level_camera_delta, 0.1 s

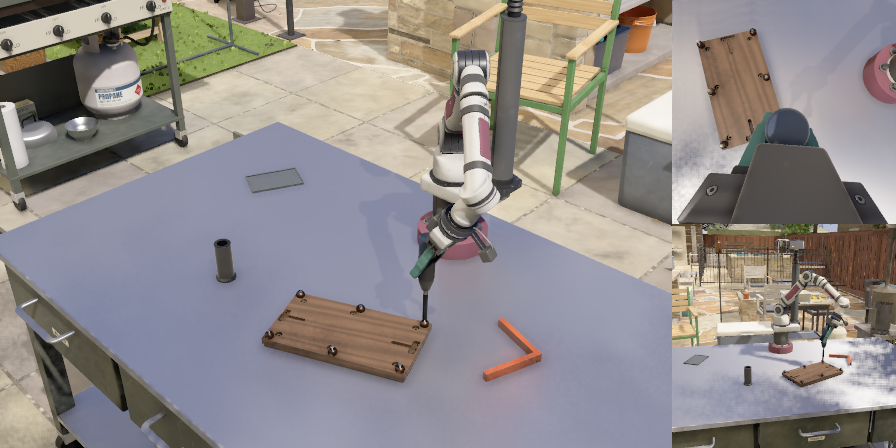R 144 945 1367, -36 87 35, 70 1 71, 34. Camera 1114, -2 52 85, 100 3 0

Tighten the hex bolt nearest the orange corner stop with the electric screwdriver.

R500503501501500500466
